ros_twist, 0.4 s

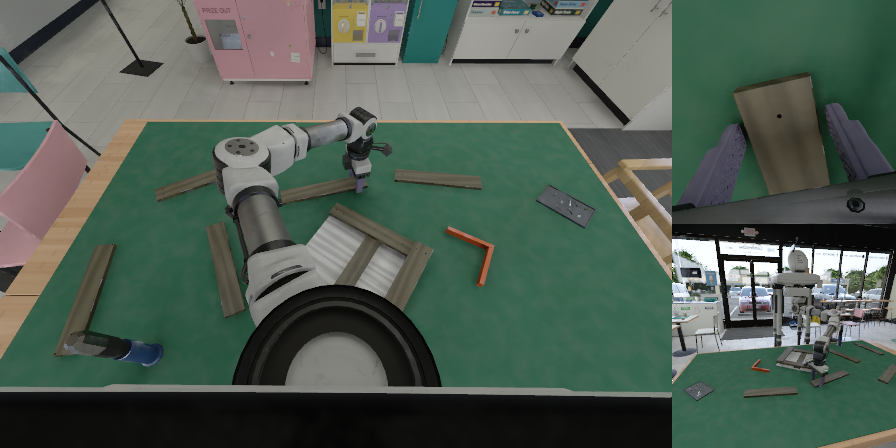R 825 -61 16, 0 0 -100, -97 -26 0, 62. Base. Camera 239 1 673, 53 0 -85, 1 -100 0

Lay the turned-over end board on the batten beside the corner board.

twist: {linear: {x: 0.000, y: -0.001, z: -0.002}, angular: {x: 0.00, y: 0.00, z: 0.00}}
gripper: {position: 0.022}
cmd_vel: {linear: {x: 0.000, y: 0.000}, angular: {z: 0.000}}
